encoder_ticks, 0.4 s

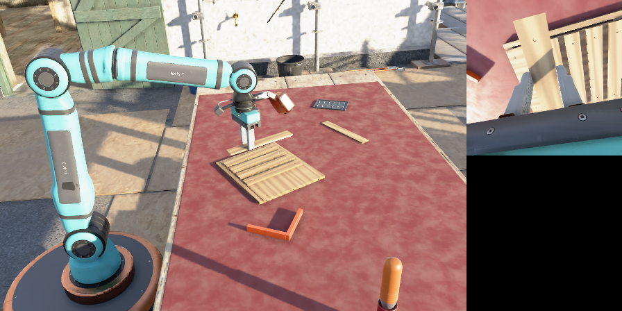R joints -6 0 103 -1 77 -20, 648 61 171, 1 -2 -100, -45 89 -2, 33. Base. Camera 651 -1176 832, -4 87 -49, 100 0 -8
1977,2045,3221,2042,2922,1817,33,0,0,2048

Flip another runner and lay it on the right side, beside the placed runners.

1914,2032,3240,2050,2918,1857,23,0,0,2048
